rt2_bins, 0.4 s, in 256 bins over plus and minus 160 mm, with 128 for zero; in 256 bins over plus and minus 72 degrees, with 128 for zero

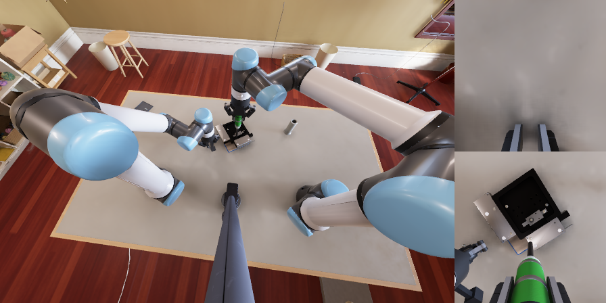R 342 8 272, 3 0 -100, 0 -100 0, 31. L 307 163 25, 0 0 -100, -49 87 0, 14. Camera -100 7 842, 42 5 -91, 12 -99 0

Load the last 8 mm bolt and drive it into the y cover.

0 128 128 128 128 128 128 254 128 128 135 128 128 128 212
